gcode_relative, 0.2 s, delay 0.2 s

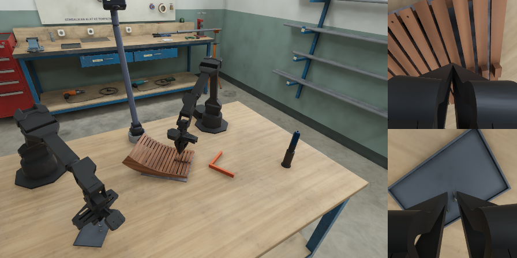R 476 -292 34, -19 -10 -98, -47 88 0, 11. L 292 125 62, 15 -23 -96, 85 53 0, 0. Camera 1048 -253 751, -72 43 -54, 49 87 4

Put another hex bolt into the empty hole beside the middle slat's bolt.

T1 G91 G1 X-0.2 Y-0.5 Z-4.4 A0.0 B0.0 C2.7 S9.4
T2 G91 G1 X0.0 Y0.5 Z-4.1 A0.2 B0.0 C-0.1 S0.0
